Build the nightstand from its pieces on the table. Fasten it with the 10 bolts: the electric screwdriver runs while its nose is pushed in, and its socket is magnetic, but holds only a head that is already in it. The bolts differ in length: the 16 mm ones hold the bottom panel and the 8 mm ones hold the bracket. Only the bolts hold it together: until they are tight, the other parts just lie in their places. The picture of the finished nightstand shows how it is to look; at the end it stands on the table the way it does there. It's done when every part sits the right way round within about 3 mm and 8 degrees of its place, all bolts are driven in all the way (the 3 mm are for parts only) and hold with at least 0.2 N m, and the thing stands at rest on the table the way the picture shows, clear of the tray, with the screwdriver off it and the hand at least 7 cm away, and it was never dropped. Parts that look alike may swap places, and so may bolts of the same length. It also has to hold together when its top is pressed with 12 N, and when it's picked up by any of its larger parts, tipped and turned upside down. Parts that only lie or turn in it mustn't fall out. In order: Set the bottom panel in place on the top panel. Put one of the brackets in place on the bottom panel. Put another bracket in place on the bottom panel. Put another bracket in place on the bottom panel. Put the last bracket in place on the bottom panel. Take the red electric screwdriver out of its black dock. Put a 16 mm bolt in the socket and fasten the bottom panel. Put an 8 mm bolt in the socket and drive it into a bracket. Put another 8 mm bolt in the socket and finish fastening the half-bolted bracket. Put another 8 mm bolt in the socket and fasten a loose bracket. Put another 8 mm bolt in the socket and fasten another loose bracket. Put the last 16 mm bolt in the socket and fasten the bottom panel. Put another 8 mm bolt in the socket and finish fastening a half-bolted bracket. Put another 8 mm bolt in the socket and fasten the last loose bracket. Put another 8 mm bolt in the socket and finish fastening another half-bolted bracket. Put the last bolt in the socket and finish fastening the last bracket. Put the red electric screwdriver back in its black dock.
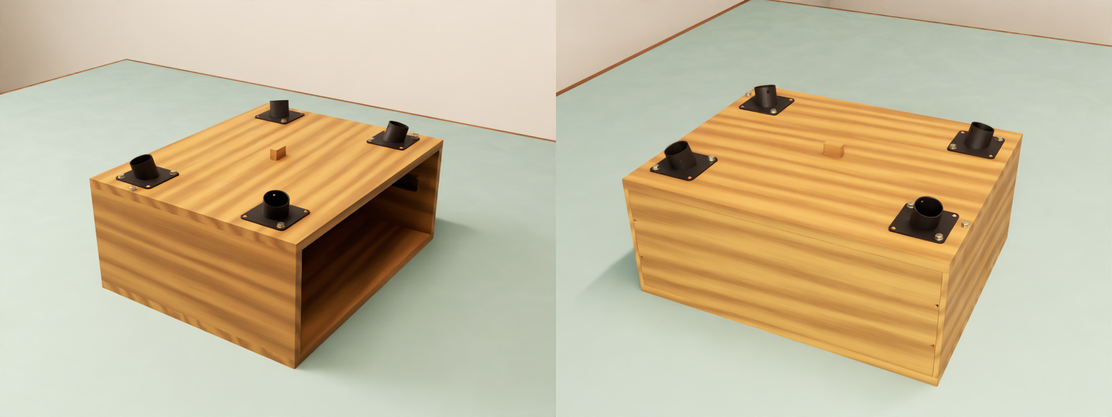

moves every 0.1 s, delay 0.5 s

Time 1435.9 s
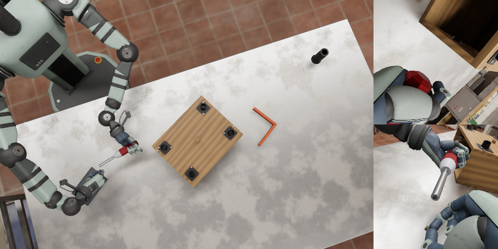C581 R405831248479587545591501541000t515533590i516544591m506537556r492535550e345770266 L451819267556459428475409532000t530445585i516471560m505472560r492475556e442795371

hold
Lm500490489
Lr500490487
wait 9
Lr499490487
hold
Lm499490489
hold
hold
hold
hold
Lm500490489
hold
Lm501490489
hold
hold
hold
hold
hold
hold
Lr499490487
Li502491487
hold
hold
Lt497496498
hold
hold
hold
hold
R499498502500501501500
R500498502500502501500
R500498503501504501500 Lt498496498
R499498503502506502500
R498498502504508503500 Li502491486m499490489
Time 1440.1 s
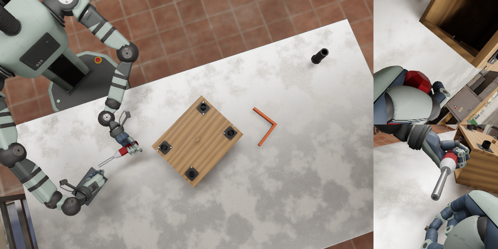C581 R405831248479587545591501541000t515533590i516544591m506537556r492535550e345770266 L451819267556459428475409532000t530445586i516471560m505472560r493475556e442795371

R499497502505510503500
R499497502505512504500 L500499502
R498497503505513504500 Lt499495497
R498497503505513504500
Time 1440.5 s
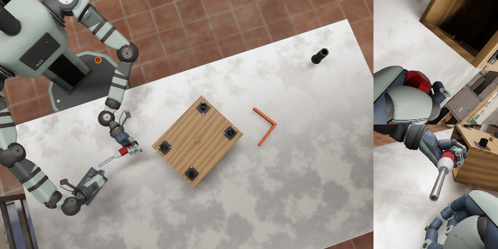C581 R405831248479586546592502538000t515533590i516544591m506537556r492535550e345770266 L451819267556459428475409532000t530445586i516471560m505472560r493475556e442795371

R499497503505513504500
R499497503506513504500 Lm501490489
R499497503506512504500
R499497502505512505500
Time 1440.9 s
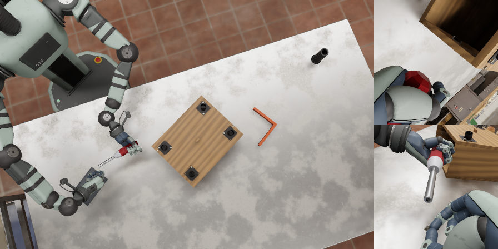C581 R405830248483581556597505522000t515533590i516544591m506537556r492535550e342768265 L451819267556459428475409532000t530445586i516471560m504472560r493475556e442795371

R499497503505513505500
R499497503505513504500
R499497503506513504500
R499497503506513504500
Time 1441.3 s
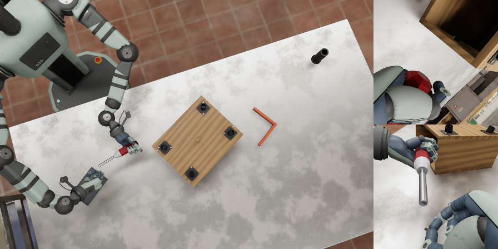C581 R405829249490575565599510504000t515533590i516544591m506537556r492535550e338764263 L451819267556459428475409532000t531445586i517471560m504472560r493475556e442795371

R499497503505513504500
R499497503505512504500
R499497503505512505500
R499497503505513505500
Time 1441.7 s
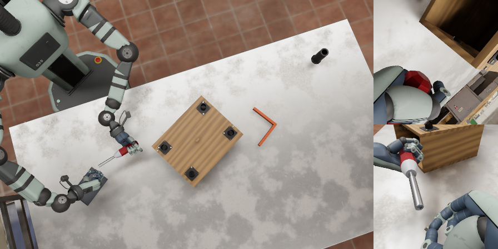C581 R405828250498569572598517486000t515533590i516544591m506537556r492535550e334760263 L451819267556459428475409532000t531445586i517471560m505472560r493475556e442795371

R499496503505513504500
R498497503506513504500
R499497504506512504500 Lt498496498
R499497504505512504500
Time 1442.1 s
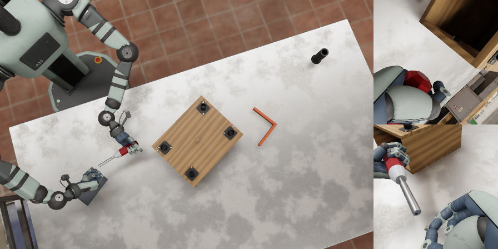C581 R405827250508563577592525470000t515533590i516544591m506537556r492535550e330756262 L451819267556459428475409532000t531445586i517471560m505472560r493475556e442795371

R499497503505512504500 Lm499490489
R499496503505511504500
R500497503504509503500
R499498502502507502500
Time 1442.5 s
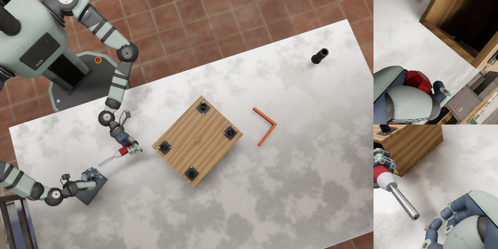C581 R405826251519557580583534456000t515533590i516544591m506537556r492535550e326753262 L451819267556459428475409532000t531445586i517471560m505472560r493475556e442795371

R499498502502504502500 Lt498496497
R500498502501502501500
R500498502500501500500
R500499502 Li502492486m501491489
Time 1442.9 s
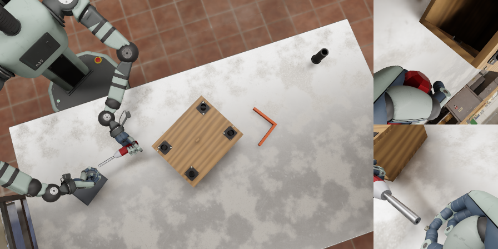C581 R405825252530552580572543446000t515533590i516544591m506537556r492535550e323750262 L451819267556459428475409532000t531445586i517471560m504472560r493475556e442795371

hold
hold
hold
hold
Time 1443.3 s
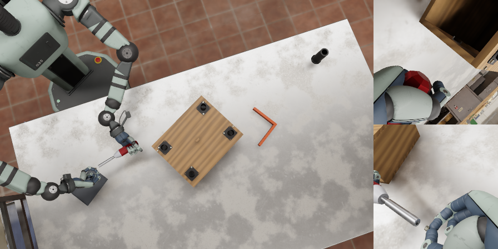C581 R405825252533551580568545443000t515533590i516544591m506537556r492535550e322749262 L451819267556459428475409532000t530445585i517471560m504472560r493475556e442795371

hold
hold
hold
Lt498496499
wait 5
Lt498496497i501492485m500490489
hold
hold
Lt498496497
hold
hold
hold
hold
Lm499490489
hold
Li502491486
hold
hold
hold
Lm501490489
hold
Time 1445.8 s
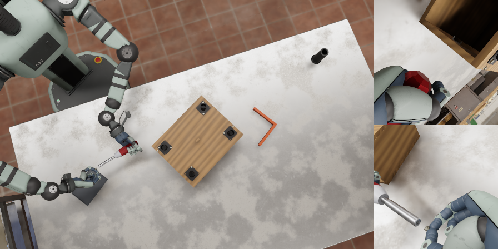C581 R405825252533551579568545443000t515533590i516544591m506537556r492535550e322749262 L451819267556459428475409532000t530445585i516471560m505472560r493475556e442795371

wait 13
Lr499490488
hold
R500498503499500499500
R502498504497500498500
R503498504495500497500
R504497505494499496500 Lm499491489
R504498505495499497500 Lt498496498
R503499504
R502500503
R501501502
R501502502
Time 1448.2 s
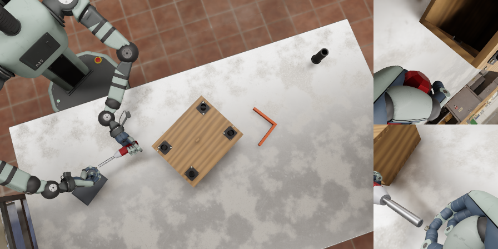C581 R406825253535553578569541441000t515533590i516544591m506537556r492535550e321748263 L451819267556459428475409532000t530445585i516471560m505472560r492475556e442795371

R501501502 Lm501490489
R501500502498501502500
R500499502496501505500
R500498503495501508500
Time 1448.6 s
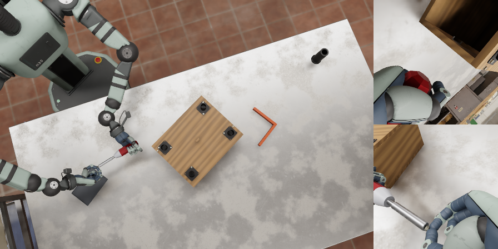C581 R408825254535555576571537440000t515533590i516544591m506537556r492535550e322747263 L451819267556459428475409532000t530445585i516471560m504472560r492475556e442795371

R501498503493501511500 Lr499490487
R501498502493502512500
R500497502492502512500 L499498501499500502500
R500497503492502512500 L499498501
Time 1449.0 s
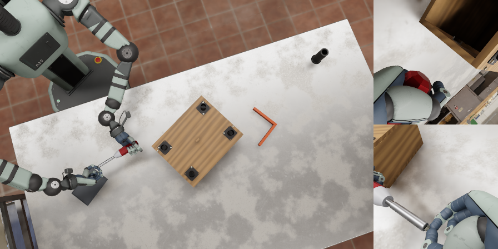C581 R408826254535556575570537439000t515533590i516544591m506537556r492535550e322747263 L451819267556459428475409532000t530445585i516471560m505472560r492475556e442795371

R500497502492502512500
R501497502492502513500 L499498501500500501500
R501498503493502514500
R501498502498501514500
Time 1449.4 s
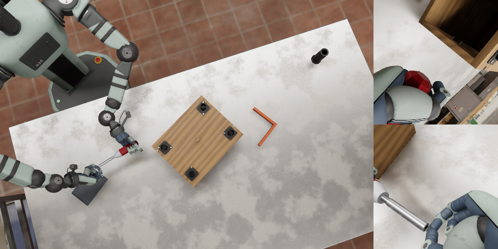C581 R408826254528567569563541434000t514533590i516544591m506537556r492535550e327740266 L451819267556459428475409532000t530445585i516471560m505472560r492475556e443795371

R501499502504500514500
R501499502506501513500
R501499502505501510500
R500498502499500505500
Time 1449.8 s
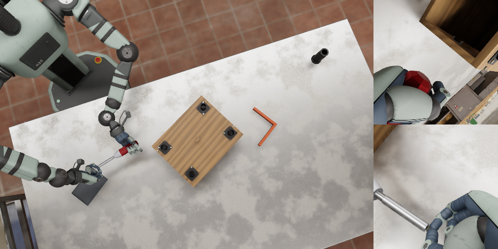C581 R408825254516578560553544428000t514533590i516544591m506537556r492535550e335732271 L451819267556459428475409533000t530445585i516471560m505472560r492475556e442795371

R500498503491500499500 L499498502m500491489
R499497503485500494500
R499497504483499493500
R499498503483499493500
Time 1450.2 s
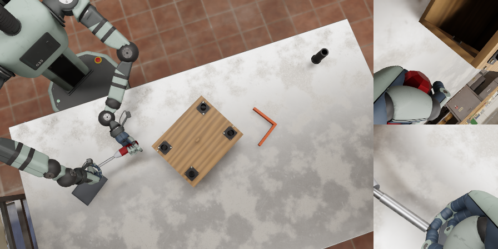C581 R408825254501579562542555428000t514533590i516544591m506537556r492535550e345731275 L451819267556459428475409533000t530445585i516471560m505472560r492475556e442795371

R500499503484500494500
R500499502490501498500
R501498502498501504500
R501498501504501508500 Li502491487
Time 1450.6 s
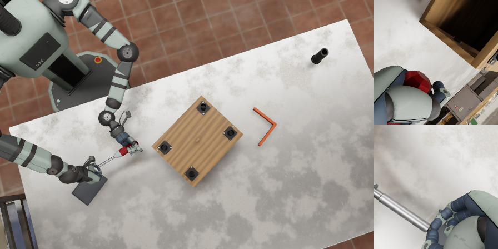C581 R408825254501585553541548423000t514533590i516544591m506537556r492535550e346728278 L451819267556459428476409533000t530445585i516471560m505472560r492475556e443795371

R501499501506501509500
R499499500505501506500 Lr500490487
R495499499
R493499498 Lt499495497m499491489
